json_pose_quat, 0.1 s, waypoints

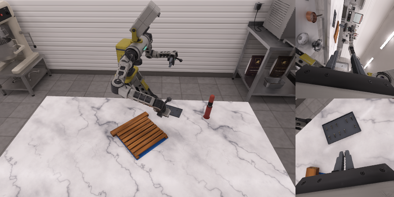R 411 -442 60, 13 48 -87, 96 -28 -1, 6. L 309 142 140, 0 -100 1, 0 1 100, 40. Base. Camera 585 -1324 987, -25 72 -65, 95 31 -1
{"right": {"position": [0.411, -0.442, 0.060], "rotation": [0.157, -0.773, -0.581, -0.202], "gripper": 0.006}, "left": {"position": [0.309, 0.142, 0.140], "rotation": [0.710, 0.704, -0.001, 0.000], "gripper": 0.040}, "base": [0.000, 0.000, 0.000]}

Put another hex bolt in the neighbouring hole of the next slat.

{"right": {"position": [0.386, -0.514, 0.060], "rotation": [0.088, -0.806, -0.574, -0.115], "gripper": 0.000}, "left": {"position": [0.310, 0.142, 0.140]}, "base": [0.000, 0.000, -0.001]}
